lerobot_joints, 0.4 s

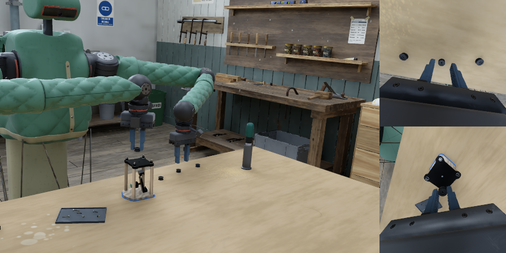R joints 89 21 -89 113 -91 91 -42, 612 106 950, 0 0 -100, 70 71 0, 21. L joints 68 80 -83 134 75 -82 55, 515 390 823, 0 0 -100, 0 -100 0, 38. Torso joints 615. Camera 1699 -584 1344, -74 63 -24, 64 77 5
{"right_j1.pos": 88.9, "right_j2.pos": 20.6, "right_j3.pos": -89.0, "right_j4.pos": 113.3, "right_j5.pos": -91.1, "right_j6.pos": 90.9, "right_j7.pos": -42.3, "right_grip.pos": 19, "left_j1.pos": 67.6, "left_j2.pos": 79.8, "left_j3.pos": -83.5, "left_j4.pos": 134.0, "left_j5.pos": 75.5, "left_j6.pos": -81.8, "left_j7.pos": 55.1, "left_grip.pos": 34, "t1.pos": 615.1}

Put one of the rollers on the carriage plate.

{"right_j1.pos": 88.6, "right_j2.pos": 21.2, "right_j3.pos": -89.2, "right_j4.pos": 113.3, "right_j5.pos": -91.4, "right_j6.pos": 90.6, "right_j7.pos": -43.0, "right_grip.pos": 0, "left_j1.pos": 67.6, "left_j2.pos": 79.8, "left_j3.pos": -83.4, "left_j4.pos": 133.9, "left_j5.pos": 75.5, "left_j6.pos": -81.7, "left_j7.pos": 55.1, "left_grip.pos": 35, "t1.pos": 615.0}
